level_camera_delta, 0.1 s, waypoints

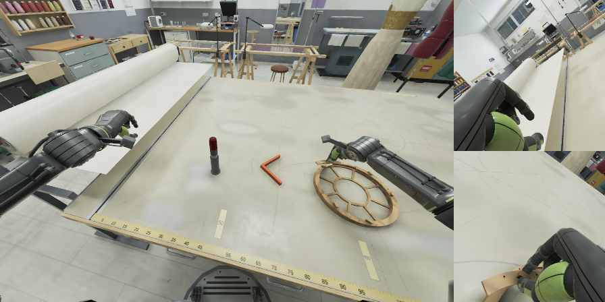R 466 514 454, -1 99 11, 52 -9 85, 0, tips 15 38 124, 16 57 125, 6 44 67, -10 41 59, -21 41 54. L -327 328 430, -3 82 57, 4 57 -82, 10, tips 15 -29 124, 15 -64 125, 7 -44 74, -10 -40 66, -22 -39 59. Base. Head 0 45. Camera 1365, 0 71 71, 100 0 0

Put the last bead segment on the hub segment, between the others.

R582507527502513500500t500504499i500496498m500500500r500500500l500500500 L500500500499500499501t500500500i500499500m500500500r500501500l500500500 B500500500 E502500
